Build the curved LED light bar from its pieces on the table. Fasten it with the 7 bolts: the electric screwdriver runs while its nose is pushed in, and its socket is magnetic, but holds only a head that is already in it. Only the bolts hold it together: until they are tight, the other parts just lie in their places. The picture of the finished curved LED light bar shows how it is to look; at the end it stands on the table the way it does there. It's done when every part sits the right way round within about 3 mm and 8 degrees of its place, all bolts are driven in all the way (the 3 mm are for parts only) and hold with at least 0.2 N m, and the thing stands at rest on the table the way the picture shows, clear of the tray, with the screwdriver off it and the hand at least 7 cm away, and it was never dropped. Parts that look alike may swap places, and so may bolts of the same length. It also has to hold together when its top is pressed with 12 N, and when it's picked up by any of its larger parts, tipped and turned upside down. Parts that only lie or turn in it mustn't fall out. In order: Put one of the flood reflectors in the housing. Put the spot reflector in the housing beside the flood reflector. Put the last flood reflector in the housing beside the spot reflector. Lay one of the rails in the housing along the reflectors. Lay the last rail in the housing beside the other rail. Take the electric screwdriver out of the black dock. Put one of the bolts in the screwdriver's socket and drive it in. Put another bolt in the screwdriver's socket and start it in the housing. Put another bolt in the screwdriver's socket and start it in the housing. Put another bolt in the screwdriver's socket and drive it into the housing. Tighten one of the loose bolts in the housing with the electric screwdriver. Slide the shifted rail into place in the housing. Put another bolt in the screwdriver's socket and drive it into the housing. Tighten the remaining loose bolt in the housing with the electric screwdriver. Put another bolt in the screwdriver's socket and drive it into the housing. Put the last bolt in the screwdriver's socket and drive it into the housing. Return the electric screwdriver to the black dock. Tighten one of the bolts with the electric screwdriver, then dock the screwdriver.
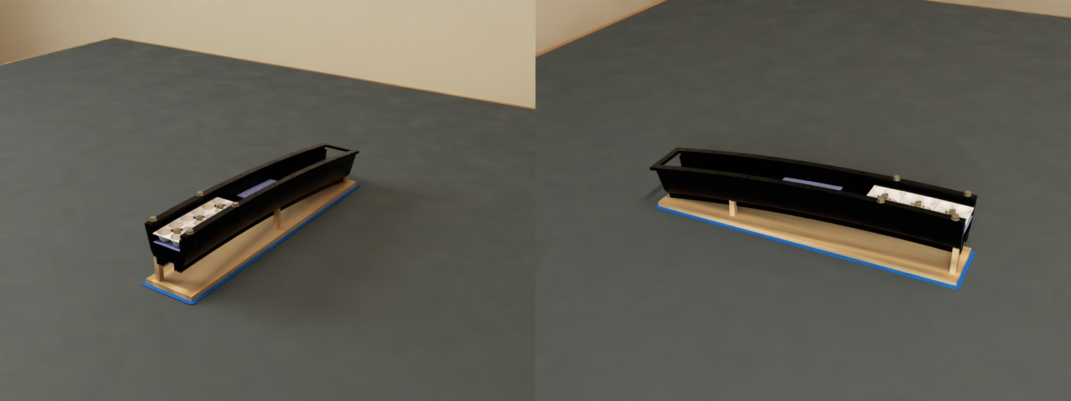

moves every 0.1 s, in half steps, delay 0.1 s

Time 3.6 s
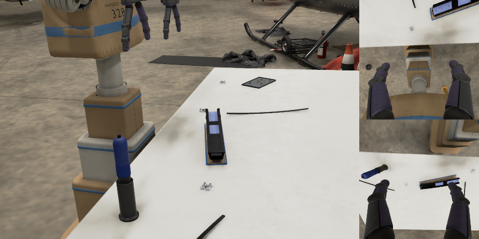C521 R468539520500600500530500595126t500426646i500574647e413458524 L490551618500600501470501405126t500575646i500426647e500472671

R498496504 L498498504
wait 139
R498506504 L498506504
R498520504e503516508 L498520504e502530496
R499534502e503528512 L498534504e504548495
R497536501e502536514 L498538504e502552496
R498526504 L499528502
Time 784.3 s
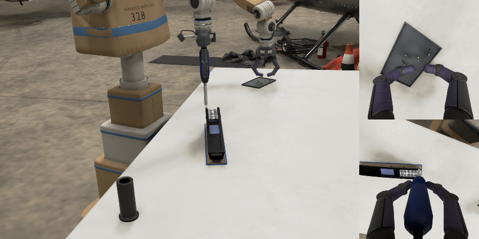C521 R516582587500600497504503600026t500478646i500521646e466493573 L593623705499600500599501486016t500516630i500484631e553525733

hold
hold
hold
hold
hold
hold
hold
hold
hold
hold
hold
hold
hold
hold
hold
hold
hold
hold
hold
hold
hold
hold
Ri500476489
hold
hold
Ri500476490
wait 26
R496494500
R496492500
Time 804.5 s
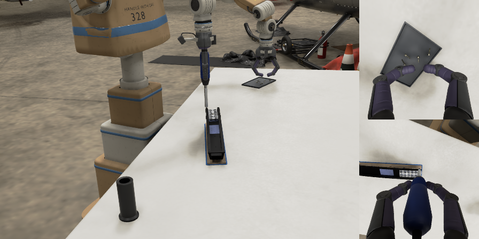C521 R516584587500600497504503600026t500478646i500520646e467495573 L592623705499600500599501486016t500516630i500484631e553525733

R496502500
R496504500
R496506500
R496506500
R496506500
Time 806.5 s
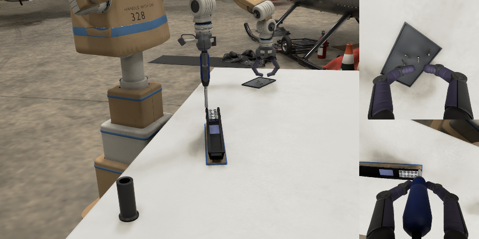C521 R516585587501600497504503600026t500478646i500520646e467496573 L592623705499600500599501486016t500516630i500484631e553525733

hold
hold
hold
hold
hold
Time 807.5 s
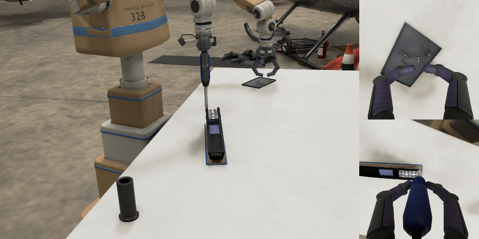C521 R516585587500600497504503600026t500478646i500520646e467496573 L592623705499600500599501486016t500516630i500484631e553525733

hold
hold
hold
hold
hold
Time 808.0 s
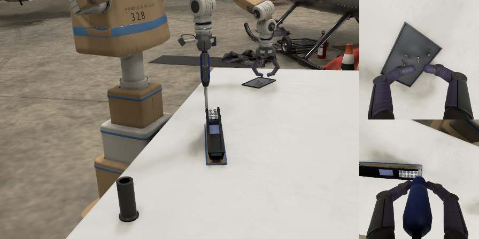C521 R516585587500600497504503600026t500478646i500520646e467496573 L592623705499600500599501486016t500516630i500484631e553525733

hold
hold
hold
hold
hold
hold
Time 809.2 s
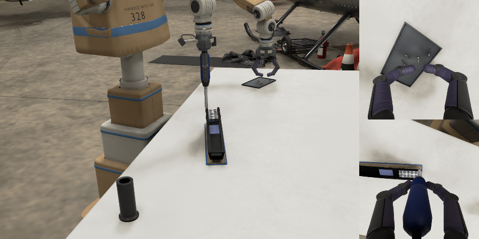C521 R516585587500600497504503600026t500478646i500520646e467496573 L592623705499600500599501486016t500516630i500484631e553525733

hold
hold
hold
hold
hold
hold
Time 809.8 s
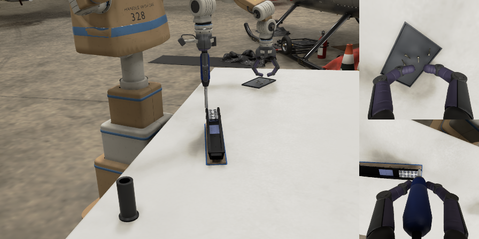C521 R516585587500600497504503600026t500478646i500520646e467496573 L592623705499600500599501486016t500516630i500484631e553525733

hold
hold
hold
hold
hold
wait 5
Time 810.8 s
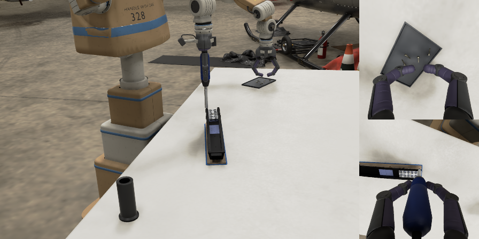C521 R516585587500600497504503600026t500478646i500520646e467496573 L592623705499600500599501486016t500516630i500484631e553525733

hold
hold
hold
hold
Ri500477491
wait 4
R496498500 L497504501t500499500i500501500
R496490498 L497520503500502500500
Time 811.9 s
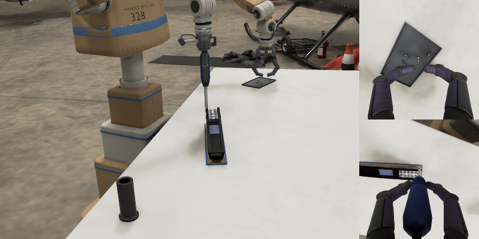C521 R516585587500600497504503600026t500478646i500520646e467496573 L592623705499600500599501486016t500516630i500484631e553525733

R496484498 L496528505
R498478499 L496526505
R497468501 L495516502499502497500
R495462502
R495452502e494466513 L496498500
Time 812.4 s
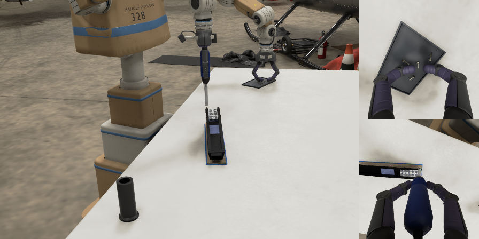C521 R517581587500600497504503600026t500478646i500521646e466493574 L593630706499600500599501485014t500515630i500485631e553529732

R496444500i500476490
R496452498
R496474500
hold
hold
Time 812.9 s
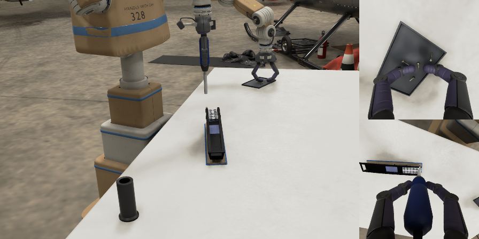C521 R516571587501600497504503600026t500478646i500521646e464486575 L593630706500600500599500485014t500515630i500485631e553529732

hold
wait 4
L496498500
L493502501
L493502501
L493500501
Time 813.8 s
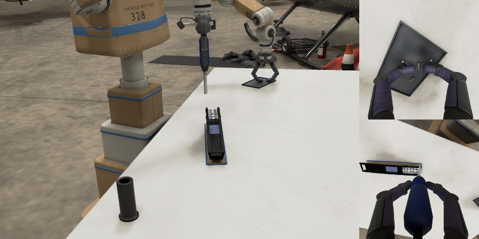C521 R516571587500600497504503600026t500478646i500521646e464486575 L592630706500600500599500485014t500515630i500485631e553530732

L495500502
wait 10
L496500500501500503500t500498499i500503499
Lt500497498i500505497
Li500505498
L495498502t500498500i500504499
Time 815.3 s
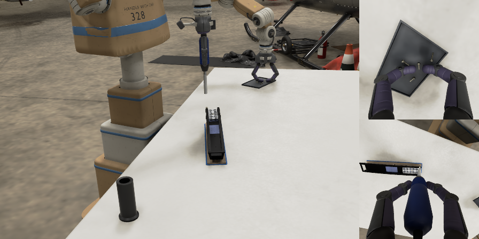C521 R516571587500600497504503600026t500478646i500521646e464486575 L592631706499600500599501485009t500513629i500488629e552530731

hold
L496496500t500498500i500502500
Lt500498500i500502500
Lt500498500i500502500
Lt500498500i500502500
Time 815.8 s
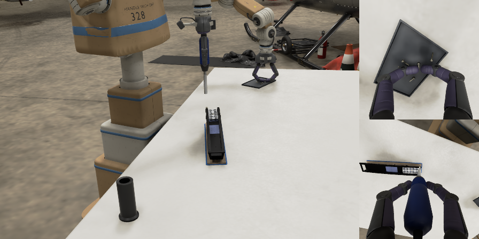C521 R516571587500600497504503600026t500478646i500521646e464486575 L592631706499600500599501485002t500511629i500492628e552530731

Lt500498500i500502500
Lt500498500i500502500
Lt500498500
Li500502499
Lt500498499i500503499
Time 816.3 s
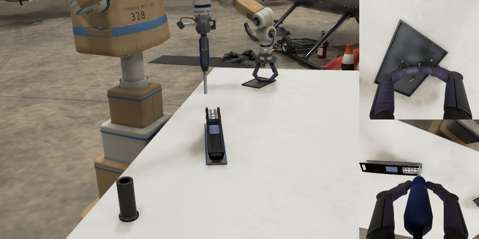C521 R516571587500600497504503600026t500478646i500521646e464486575 L592631706499600500599501485000t500509629i500494629e552530731

L495496502t500499500i500502500
L495494502499500497500t500500499i500501500
Lt500499500
L497496503t500497499i500503498
L496498500
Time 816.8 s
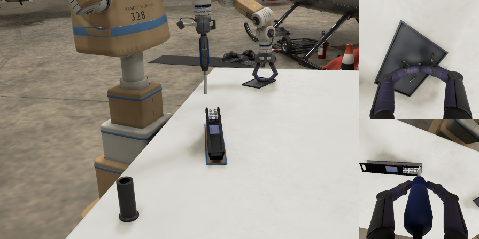C521 R516571587500600497504503600026t500478646i500521646e464486575 L592631706500600500599500485000t500509629i500494629e553530732

L496500500
L496500500i500504498
L495500502
Lt500498499
hold
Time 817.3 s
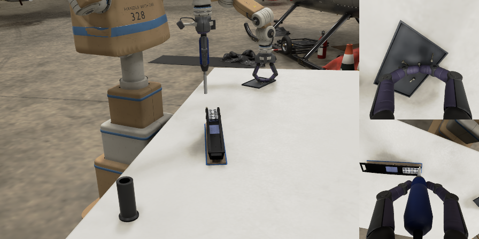C521 R516571587500600497504503600026t500478646i500521646e464486575 L592631706500600500599500485000t500508629i500494629e553530732

hold
hold
hold
hold
hold
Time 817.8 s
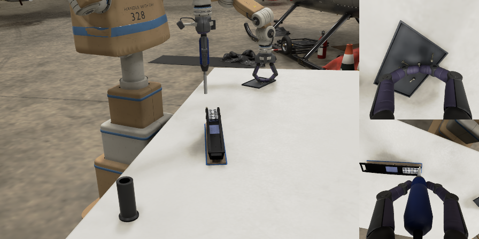C521 R516571587500600497504503600026t500478646i500521646e464486575 L592631706500600500599500485000t500508629i500494629e553530732

hold
hold
Le496518489
hold
hold
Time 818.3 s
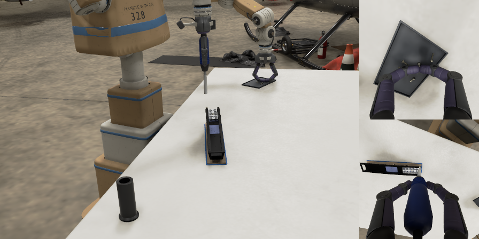C521 R516571587500600497504503600026t500478646i500521646e464486575 L592631706500600500599500485000t500508629i500494629e552531732

hold
Lt500496498i500508496
Lt500490494i500516489
Lt500485490i500522483
L496496500
L496492500t500486490i500523482
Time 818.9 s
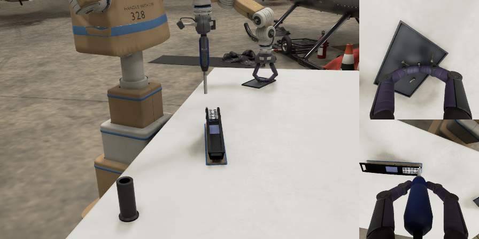C521 R516571587500600497504503600026t500478646i500521646e464486575 L592631706500600500599500485000t500507629i500494629e552532732

L496488500
L496482500t500489492i500520485
L495478502t500491494i500517488
L497478503t500493496i500513491
Lt500496497i500510493
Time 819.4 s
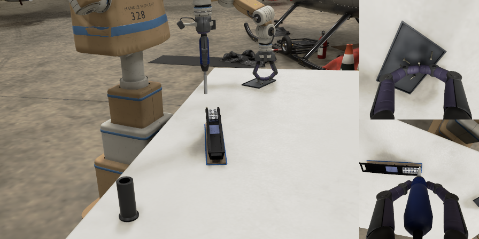C521 R516571587500600497504503600026t500478646i500521646e464486575 L592628706500600500599500485000t500507629i500494630e553530733

L496492500t500498499i500506496
Lt500499500i500504497
Lt500499500
hold
Li500505496
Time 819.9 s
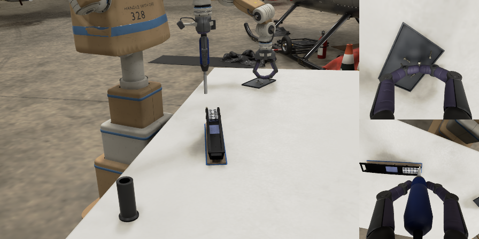C521 R516571587500600497504503600026t500478646i500521646e464486575 L592627706500600500599500485000t500507629i500494630e553529734

Lt500497499i500507496
Li500507495
Lt500496498i500508495
Li500509494
Lt500495497i500510493
Li500511493
Lt500494497i500512492
Li500511492
Lt500497499i500507495
Lt500498499i500506496
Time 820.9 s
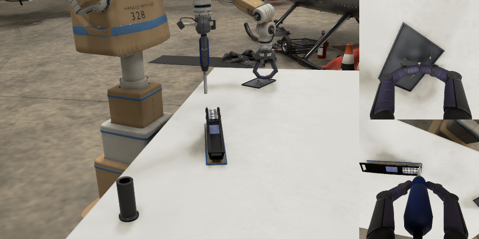C521 R516571587500600497504503600026t500478646i500521646e464486575 L592627706500600500599500485000t500507629i500494630e553529734

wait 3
Lt500497499i500507495
Li500508494
Lt500496498i500509494
Li500509493
Lt500495498i500510493
Lt500495497i500511492
Lt500494497i500512491
hold
Lt500493496i500513490
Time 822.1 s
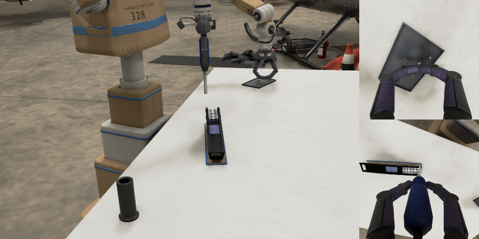C521 R516571587500600497504503600026t500478646i500521646e464486575 L592627706500600500599500485000t500507630i500494630e553529734

Li500514489
Li500515489
Lt500492495i500516488
hold
Lt500493496i500514489
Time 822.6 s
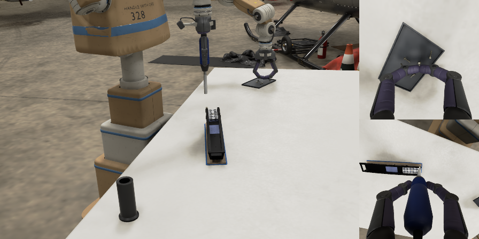C521 R516571587500600497504503600026t500478646i500521646e464486575 L592627706500600500599500485000t500507629i500495630e553529734

Lt500496498i500510492
Lt500499500i500507495
Li500506495
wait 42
L494496499500498500500
L488496492497490501500
L478496481492478503500
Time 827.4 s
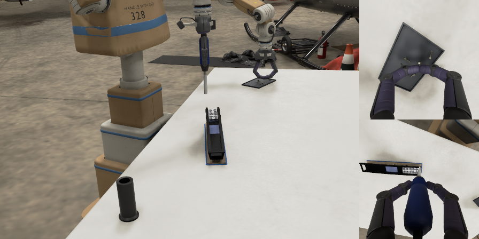C521 R516571587500600497504503600026t500478646i500521646e464486575 L592627706500600500599500486000t500507629i500495630e553529734

L464494468486460507500
L453494459484446510500
L445494451481438513500
L444494448481436518500
L446492445480434520500
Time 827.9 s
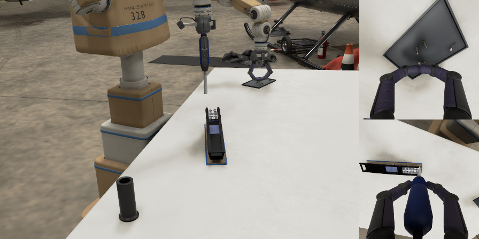C521 R516571587500600497504503600026t500478646i500521646e464486575 L583626697496599488597507521000t500507629i500495630e553531741

L447492443481436522500
L445492442482436525500
L446492445483438527500
L446494445484436530500
L447496447485438533500e490530508
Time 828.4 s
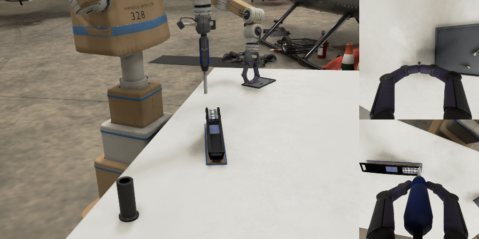C521 R516571587500600497504503600026t500478646i500521646e464486575 L570625682489594468567531568000t500507629i500495630e550538747

L448496446486440535500
L447496443487440538500
L445496442488442541500
L443496446488444541500
R495498506505502498500 L443494448489446543500
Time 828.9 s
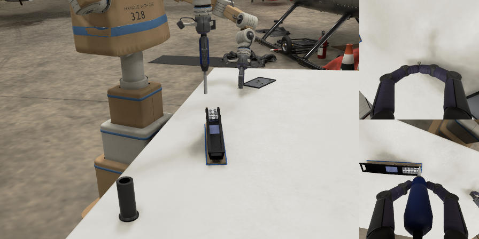C521 R516571587500600497504503600026t500478646i500521646e464486575 L556625667482585450509552585000t500507629i500495630e547547749

R496502514511506496500 L443492446490448546500
R495508522518512495500 L445494442491450549500
R495512531525514494500 L447496443491450549500
R495512535530516492500 L444496444492452551500
R495510535532516493500 L444494444494454552500e474542486
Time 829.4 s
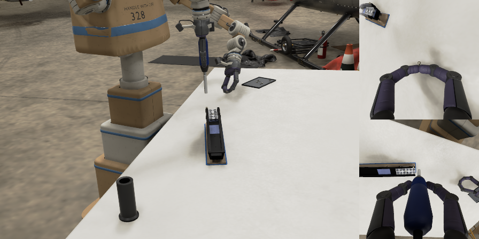C521 R516573592504600508511491599026t500478646i500521646e462490570 L542624652477572434450549571000t500507629i500495630e540558748

R495512535531516494500 L443494446493458554500
R495514535531516494500 L445496447494460557500
R497512536533516495500 L449500448495462559500
R497516536532516497500 L453506453495466555500
R499526537528512497500 L469514466497476536500
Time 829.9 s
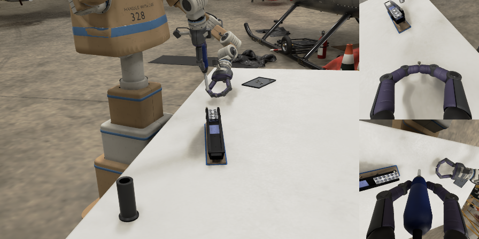C521 R516577601512593534524464590026t500478646i500521646e455500560 L528623637472556422411515543000t500507629i500495630e532569743

R502538538519508498500 L485522484498490514500
R507554543512506499500 L495526496
R511564544504502500500 L497524501
R511562538 L498516504500500500500
R508552530e528528521 L499508502
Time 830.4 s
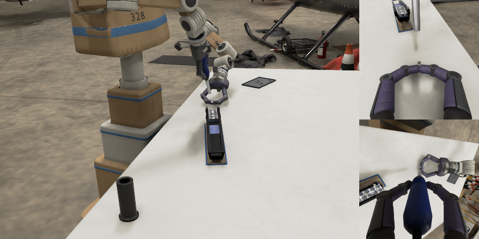C521 R518589611516587547530450582026t500478646i500521646e456513558 L524628632472550418406500533000t500507629i500495630e527574739

R504540524 L499502502e501496494
R502526519
R501520513
R504504506
hold
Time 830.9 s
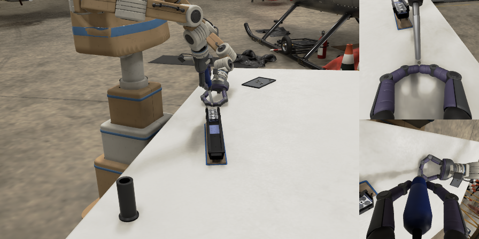C521 R520600617516587547529451582026t500478646i500521646e461520562 L524630633471550418406500533000t500507629i500495630e526574739

hold
hold
hold
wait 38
R497496503
hold
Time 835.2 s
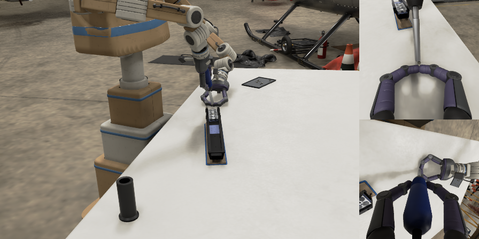C521 R520600618516587547529451582026t500478646i500521646e461520562 L524630633471550418406500533000t500507629i500495630e526574739

R494498504
hold
hold
hold
hold
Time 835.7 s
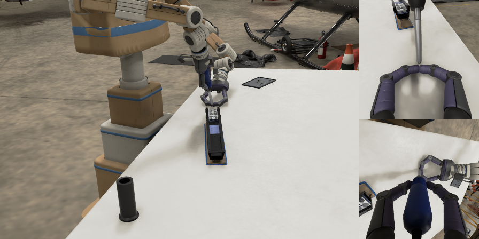C521 R520600618516587547529451582026t500478646i500521646e461520562 L524630633471550418406500533000t500507629i500495630e526574739

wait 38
R498500504
R498504505
R499508506
R499506506
R499506506
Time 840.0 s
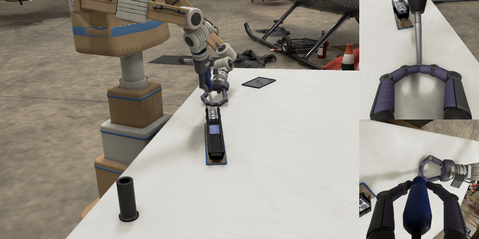C521 R520602619516587547529451582026t500478646i500520646e461521562 L524630633471550418406500533000t500507629i500495630e526574739

Ri500476490
hold
Li500507495
hold
R498502505
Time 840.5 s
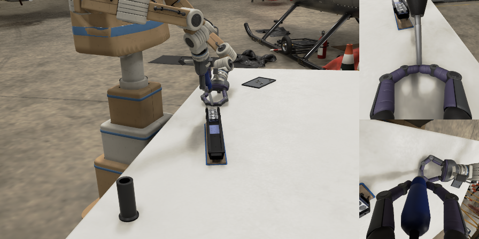C521 R520602619516587547529451582026t500478646i500520645e461522563 L525630633472550418406500533000t500507629i500494630e526574739

hold
R498502505 Lt500498500i500508494
Li500509494
Ri500477491 Lt500497500i500510493
R498502504 Lt500496499i500511492
